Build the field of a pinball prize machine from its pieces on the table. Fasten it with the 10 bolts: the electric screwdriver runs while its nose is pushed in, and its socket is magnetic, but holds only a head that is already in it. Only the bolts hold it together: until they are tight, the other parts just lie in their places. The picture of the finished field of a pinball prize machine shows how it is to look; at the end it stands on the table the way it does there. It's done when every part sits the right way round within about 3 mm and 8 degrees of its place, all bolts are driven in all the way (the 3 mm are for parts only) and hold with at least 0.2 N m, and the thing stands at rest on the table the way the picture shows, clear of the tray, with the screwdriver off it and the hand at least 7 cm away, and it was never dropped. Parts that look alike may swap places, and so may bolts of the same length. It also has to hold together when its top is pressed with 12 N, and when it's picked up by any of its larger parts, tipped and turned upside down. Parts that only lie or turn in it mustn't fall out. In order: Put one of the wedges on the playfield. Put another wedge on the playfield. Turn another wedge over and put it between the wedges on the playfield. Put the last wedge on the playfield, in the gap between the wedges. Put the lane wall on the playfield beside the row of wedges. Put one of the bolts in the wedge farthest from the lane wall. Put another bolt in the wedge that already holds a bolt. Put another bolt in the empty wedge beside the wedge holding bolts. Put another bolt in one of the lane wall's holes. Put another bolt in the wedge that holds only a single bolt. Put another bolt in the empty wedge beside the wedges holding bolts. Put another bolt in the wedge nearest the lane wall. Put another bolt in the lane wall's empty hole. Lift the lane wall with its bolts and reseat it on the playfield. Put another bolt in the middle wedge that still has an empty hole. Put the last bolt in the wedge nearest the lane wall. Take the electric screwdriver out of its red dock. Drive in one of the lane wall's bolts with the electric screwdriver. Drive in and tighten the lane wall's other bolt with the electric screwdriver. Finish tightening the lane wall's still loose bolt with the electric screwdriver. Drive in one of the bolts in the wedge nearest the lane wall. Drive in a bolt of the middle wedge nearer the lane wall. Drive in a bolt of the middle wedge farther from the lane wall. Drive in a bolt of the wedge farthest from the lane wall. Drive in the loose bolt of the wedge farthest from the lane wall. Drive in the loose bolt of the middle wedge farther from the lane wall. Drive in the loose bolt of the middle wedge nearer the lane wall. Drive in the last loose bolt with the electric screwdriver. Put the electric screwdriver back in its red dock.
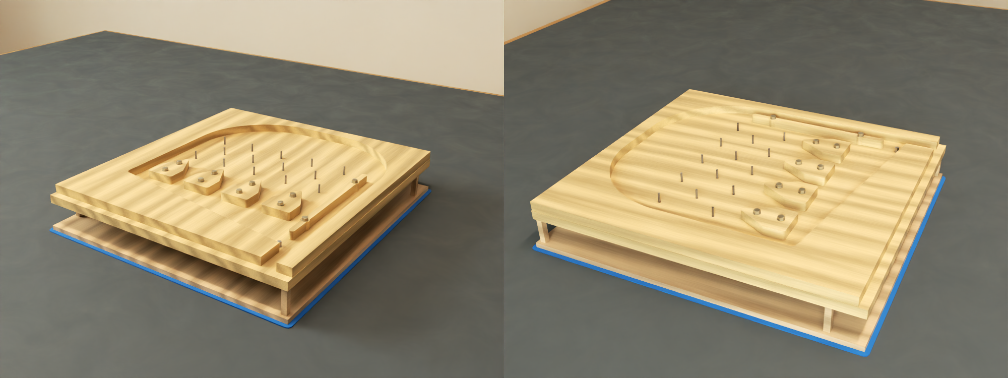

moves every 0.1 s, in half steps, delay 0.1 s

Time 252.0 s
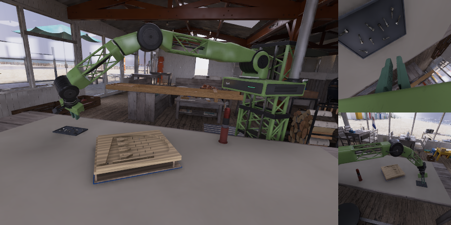C516 R370584483481580556409464520012e473468476

R501504491518468495500
R501506491518468495500
R503504492518468495500
R503504492519468496500
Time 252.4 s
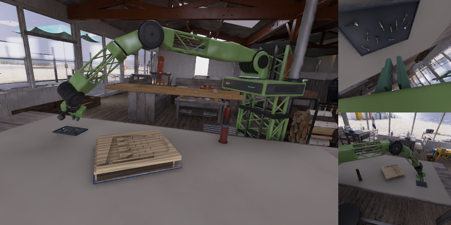C516 R370585482469573561406467493012e475466472

R501504491519466496500
R502506489519466493500
R503504492519468493500
R503506492518468495500
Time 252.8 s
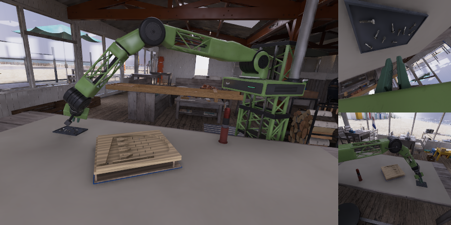C516 R371585480457566561410473465012e476463469

R502506489518468495500
R502504489519468496500
R502504489519468496500
R502506489518468495500
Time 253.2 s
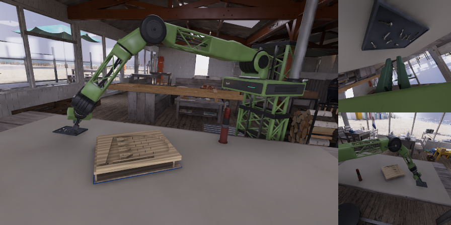C516 R371586478445560559420483442012e477462467

R501504491518468495500
R501504491515472495500
R503504492512476496500
R502502494511480498500
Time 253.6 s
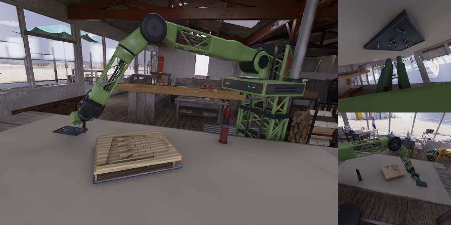C516 R371588476435555552435495424012e477460467

R502502497508488498500
R499502497503494499500
hold
hold
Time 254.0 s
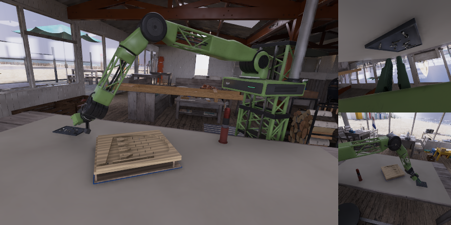C516 R372588475430553548443500418012e478459467

hold
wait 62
R499500502
R491504506
R481510511
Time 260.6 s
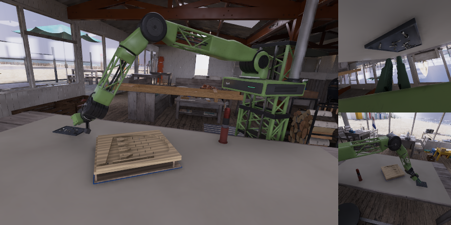C516 R371588475430553548443500418012e477459467

R471516515
R467518517
R473520516
R480520513500498500500
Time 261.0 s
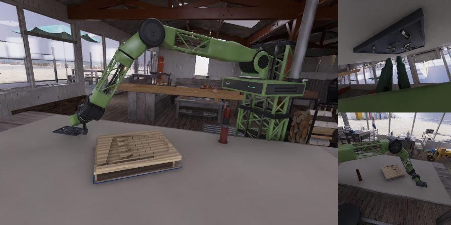C516 R365591478430553548443500418012e476464470

R487516506
R493514503
R498512499
R500508500500500500488
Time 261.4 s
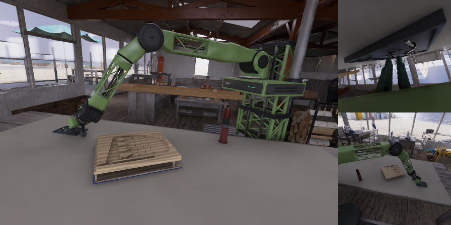C516 R363595479430553548444500417012e474469472

hold
hold
R501502498
hold
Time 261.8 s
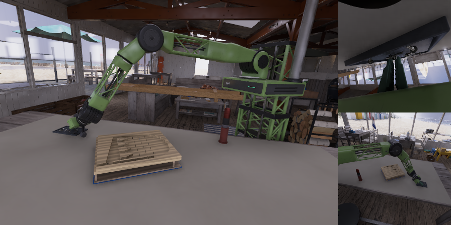C516 R363596480430553548444500417006e474470472

hold
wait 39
R500496500
R500488500
R504476498498500499500
